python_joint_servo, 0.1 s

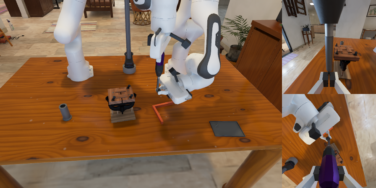R joints -93 -26 131 88 21 75 -31, 505 129 365, 0 1 -100, 92 -40 -1, 32. L joints 3 15 2 146 107 79 18, 502 140 184, 26 -96 -8, -97 -26 0, 3. Camera 1118 3 669, -78 6 -63, 7 100 1
right.servo_j([-1.627, -0.454, 2.291, 1.531, 0.358, 1.306, -0.537])
right.gripper.move(0.032)
left.servo_j([0.058, 0.260, 0.035, 2.542, 1.874, 1.374, 0.318])
left.gripper.move(0.003)

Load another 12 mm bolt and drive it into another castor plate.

right.servo_j([-1.622, -0.453, 2.288, 1.542, 0.359, 1.296, -0.538])
right.gripper.move(0.024)
left.servo_j([0.058, 0.259, 0.035, 2.543, 1.874, 1.374, 0.319])
left.gripper.move(0.005)
